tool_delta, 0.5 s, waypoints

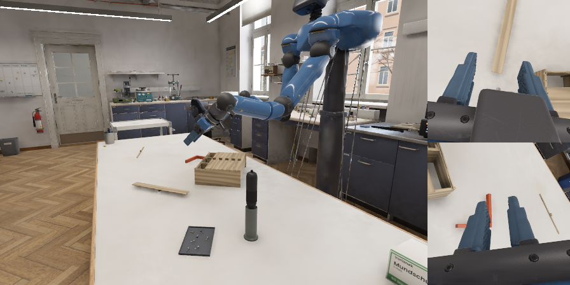R 27 213 1571, -76 57 -30, -64 -72 27, 26. L -102 231 1036, -66 71 24, 34 0 94, 56. Base. Camera 501, 0 23 97, 100 2 0

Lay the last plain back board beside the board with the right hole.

R497501501500500500500 L502503500500500500500 B486541457
